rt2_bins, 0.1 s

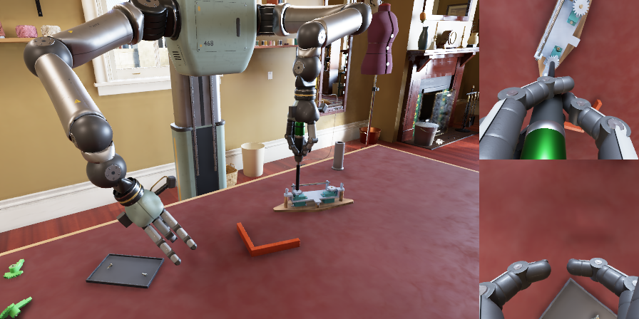R 474 -367 818, 0 50 -87, 100 0 0, 15, tips 0 -18 129, 23 100 132, 0 15 130, -23 103 129. L 487 51 960, 3 -4 -100, 100 0 3, 22, tips 0 10 145, 23 6 140, 0 -30 149, -23 2 142. Base. Camera 1122 -569 1256, -79 50 -35, 54 84 -2

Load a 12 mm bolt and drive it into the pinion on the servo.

0 128 128 128 128 128 128 224 128 128 128 128 128 128 128 128 128 128 128 128 128 129 127 128 128 128 240 128 128 128 128 128 128 128 128 128 128 128 128 128 128 128
